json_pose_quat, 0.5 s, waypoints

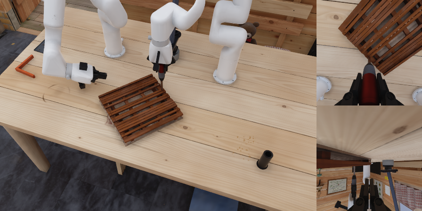R 340 -265 87, -44 82 -37, -88 -48 0, 2. L 298 43 200, 0 2 -100, 11 -99 -2, 32. Camera 1209 348 1122, -59 -21 -78, -32 95 -1
{"right": {"position": [0.340, -0.265, 0.087], "rotation": [0.286, -0.711, 0.425, 0.483], "gripper": 0.002}, "left": {"position": [0.298, 0.043, 0.200], "rotation": [0.011, -0.998, -0.055, -0.001], "gripper": 0.032}}

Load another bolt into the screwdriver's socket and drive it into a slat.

{"right": {"position": [0.341, -0.264, 0.087], "gripper": 0.000}, "left": {"position": [0.297, 0.044, 0.194], "rotation": [0.010, -0.998, -0.056, -0.002], "gripper": 0.000}}
